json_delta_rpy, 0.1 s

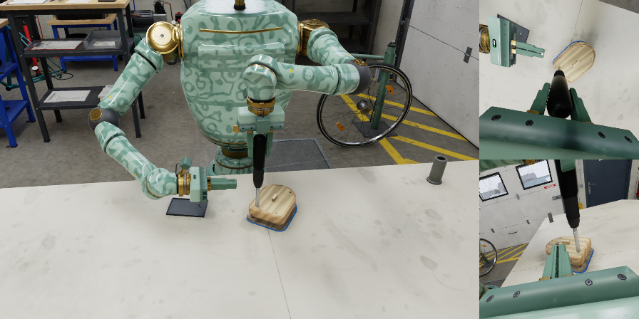R 445 -61 103, 0 100 -7, 100 0 0, 2. L 488 6 232, 0 0 -100, -1 100 0, 35. Camera 1355 -145 756, -84 10 -53, 11 99 0

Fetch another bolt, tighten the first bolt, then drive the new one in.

{"right": {"grip": 0.03}, "left": {"grip": 0.22}}
